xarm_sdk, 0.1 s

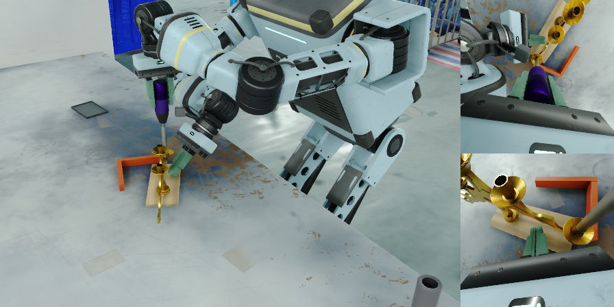R 519 5 781, 72 2 -70, 3 -100 0, 0. L 510 -59 951, -1 3 -100, 99 -17 -1, 36. Base. Camera 1000 1012 1442, -48 -73 -48, -84 54 1
right.set_servo_cartesian([518.6, 5.0, 781.3, -179.7, -45.8, 1.3])
right.set_gripper_position(0)
left.set_servo_cartesian([510.0, -58.9, 951.3, -179.2, -1.4, 80.1])
left.set_gripper_position(282)
base.move(0.0, 0.0, 0.0)

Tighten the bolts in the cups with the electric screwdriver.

right.set_servo_cartesian([518.3, 4.4, 775.4, -180.0, -45.1, 1.5])
right.set_gripper_position(39)
left.set_servo_cartesian([510.8, -59.2, 951.1, -179.5, -1.3, 80.2])
left.set_gripper_position(2)
base.move(-0.2, 0.0, 0.0)
